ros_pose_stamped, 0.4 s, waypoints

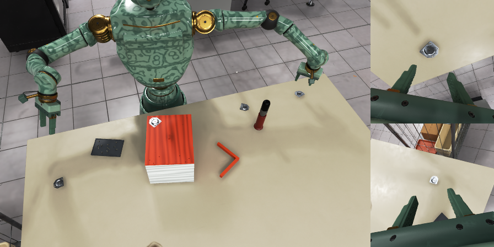R 540 -443 293, 46 -26 -85, -70 -70 -16, 62. L 211 782 101, -21 7 -97, -50 -87 5, 64. Base. Camera 1227 75 1219, -58 3 -82, 8 100 -2
right_pose: {position: {x: 0.5400, y: -0.4431, z: 0.2927}, orientation: {x: 0.880, y: -0.388, z: 0.273, w: 0.029}}
right_gripper: {position: 0.0618}
left_pose: {position: {x: 0.2113, y: 0.7818, z: 0.1012}, orientation: {x: -0.959, y: 0.258, z: 0.112, w: 0.006}}
left_gripper: {position: 0.0644}
base: {forward: 0.0000, left: 0.0000, turn_left: 0.000}

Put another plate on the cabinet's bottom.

right_pose: {position: {x: 0.5401, y: -0.4428, z: 0.2925}, orientation: {x: 0.880, y: -0.388, z: 0.273, w: 0.029}}
left_pose: {position: {x: 0.2150, y: 0.7860, z: 0.0869}, orientation: {x: -0.839, y: 0.538, z: 0.078, w: -0.020}}
base: {forward: 0.0000, left: -0.0001, turn_left: 0.000}
